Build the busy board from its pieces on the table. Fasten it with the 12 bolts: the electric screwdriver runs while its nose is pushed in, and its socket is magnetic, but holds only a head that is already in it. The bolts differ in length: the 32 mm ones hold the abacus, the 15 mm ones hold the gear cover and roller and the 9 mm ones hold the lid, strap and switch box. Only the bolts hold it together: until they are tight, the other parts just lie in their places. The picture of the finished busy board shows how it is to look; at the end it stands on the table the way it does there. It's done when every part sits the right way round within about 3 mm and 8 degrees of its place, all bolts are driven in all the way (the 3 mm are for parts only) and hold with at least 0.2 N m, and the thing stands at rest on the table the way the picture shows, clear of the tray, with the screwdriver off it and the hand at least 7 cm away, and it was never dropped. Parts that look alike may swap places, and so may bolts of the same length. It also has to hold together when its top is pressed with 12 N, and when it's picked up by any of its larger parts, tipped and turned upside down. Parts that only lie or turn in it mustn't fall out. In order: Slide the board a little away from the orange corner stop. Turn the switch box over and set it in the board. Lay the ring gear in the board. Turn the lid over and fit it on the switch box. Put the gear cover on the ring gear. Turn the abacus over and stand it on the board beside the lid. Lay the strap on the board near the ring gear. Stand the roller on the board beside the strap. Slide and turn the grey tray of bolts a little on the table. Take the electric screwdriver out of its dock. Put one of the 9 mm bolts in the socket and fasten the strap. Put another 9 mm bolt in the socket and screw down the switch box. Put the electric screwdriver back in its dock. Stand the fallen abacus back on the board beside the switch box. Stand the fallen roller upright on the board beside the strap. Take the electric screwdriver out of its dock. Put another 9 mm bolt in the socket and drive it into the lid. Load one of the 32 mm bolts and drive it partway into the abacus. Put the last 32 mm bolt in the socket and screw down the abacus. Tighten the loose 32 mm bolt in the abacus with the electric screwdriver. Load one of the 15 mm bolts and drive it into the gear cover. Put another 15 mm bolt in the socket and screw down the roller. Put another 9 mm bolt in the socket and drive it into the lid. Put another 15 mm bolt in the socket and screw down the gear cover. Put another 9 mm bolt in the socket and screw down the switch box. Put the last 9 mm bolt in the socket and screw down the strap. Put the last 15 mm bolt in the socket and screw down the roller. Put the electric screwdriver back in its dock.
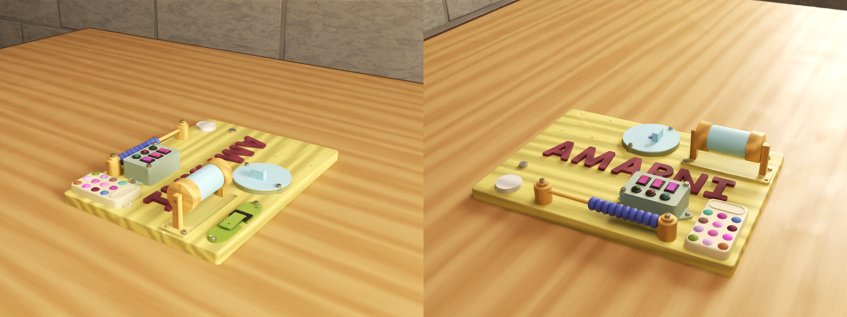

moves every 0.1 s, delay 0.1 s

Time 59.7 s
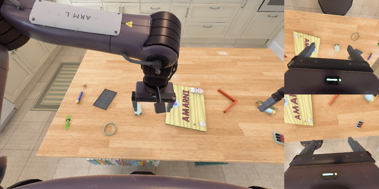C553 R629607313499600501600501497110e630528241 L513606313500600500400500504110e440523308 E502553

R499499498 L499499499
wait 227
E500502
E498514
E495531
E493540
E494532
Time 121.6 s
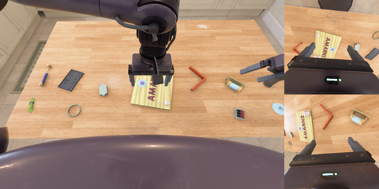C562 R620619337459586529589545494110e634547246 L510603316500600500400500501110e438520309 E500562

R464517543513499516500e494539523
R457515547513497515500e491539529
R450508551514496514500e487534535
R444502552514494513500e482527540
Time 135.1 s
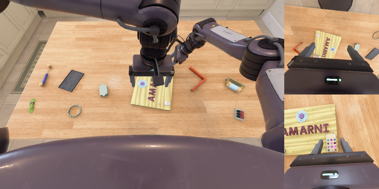C562 R543656388449586508518501598058e583565310 L511604315500600500400500501110e439520308 E500562

R502512496
R502516495501499500500
R500518495
R498515496
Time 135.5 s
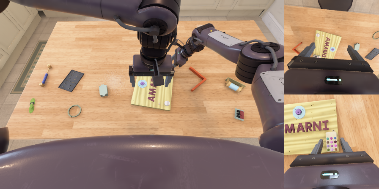C562 R545662387449586508517501598058e581568310 L511604315500600500400500501110e439520308 E500562

R495512497
R494509498
R495506499
R497503498
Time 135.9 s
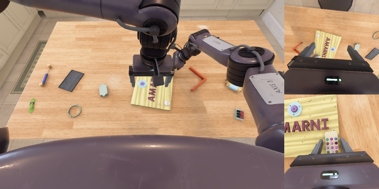C562 R543668387449586508517501599058e577572310 L511604315500600500400500501110e439520308 E500562

R498501498
hold
hold
R500498497500500499460
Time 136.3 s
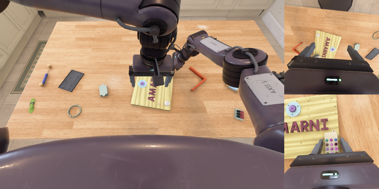C562 R542669387449586508517501598058e574573310 L511604315500600500400500501110e439520308 E500562

R500498497500500499460
R499498497500500500460
hold
hold
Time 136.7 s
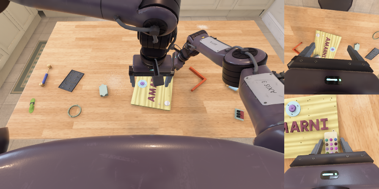C562 R543669387450586508517501599052e574573310 L511604315500600500400500501110e439520308 E500562

R499498497500500500460
R499498497501500500490
R499498497501500500490
R499498497500500500490
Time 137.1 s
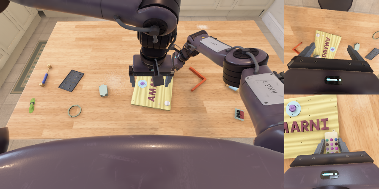C562 R543669387449586508517501599044e575573310 L511604315500600500400500501110e439520308 E500562

hold
hold
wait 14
R499499496
R498499495
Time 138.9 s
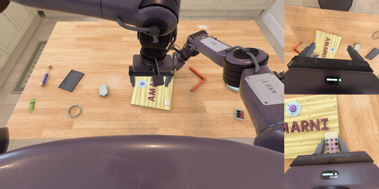C562 R543669387450586508517501599044e575573310 L511604315500600500400500501110e439520308 E500562

R495499491500501500500
R492499486
R489499481
R487499478499500501500
